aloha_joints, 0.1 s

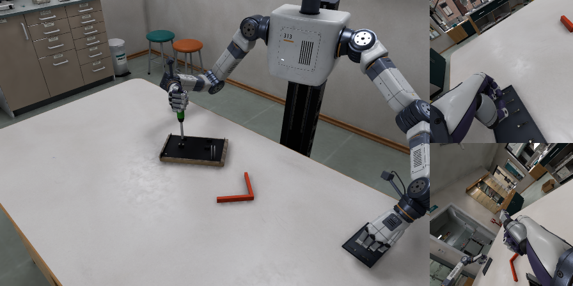R joints 6 32 13 104 109 -57 27, 525 -247 277, 3 100 3, 100 -3 3, 0, tips 54 100 78, 23 34 62, 5 30 66, -11 33 71, -28 43 75. L joints 49 49 -45 49 98 -60 -41, 634 439 37, -10 -22 -97, -91 41 0, 1, tips 17 -35 107, 19 -58 108, 7 -43 74, -10 -40 66, -21 -39 59. Torso joints 681. Base. Camera 1403 373 856, -69 -41 -59, -51 86 0
[0.853, 0.855, -0.779, 0.849, 1.708, -1.042, -0.710, 0.01, 0.017, -0.035, 0.107, 0.019, -0.058, 0.108, 0.007, -0.043, 0.074, -0.010, -0.040, 0.066, -0.021, -0.039, 0.059, 0.098, 0.559, 0.224, 1.818, 1.896, -0.997, 0.478, 0.00, 0.054, 0.100, 0.078, 0.023, 0.034, 0.062, 0.005, 0.030, 0.066, -0.011, 0.033, 0.071, -0.028, 0.043, 0.075, 0.681, 0.000, 0.000, 0.000]

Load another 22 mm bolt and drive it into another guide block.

[0.841, 0.840, -0.776, 0.836, 1.711, -1.038, -0.738, 0.01, 0.018, -0.035, 0.107, 0.019, -0.059, 0.108, 0.007, -0.044, 0.074, -0.010, -0.040, 0.066, -0.021, -0.039, 0.059, 0.098, 0.563, 0.223, 1.820, 1.893, -0.996, 0.480, 0.00, 0.054, 0.100, 0.078, 0.022, 0.035, 0.061, 0.005, 0.032, 0.061, -0.011, 0.034, 0.068, -0.028, 0.042, 0.074, 0.681, 0.000, 0.000, 0.000]
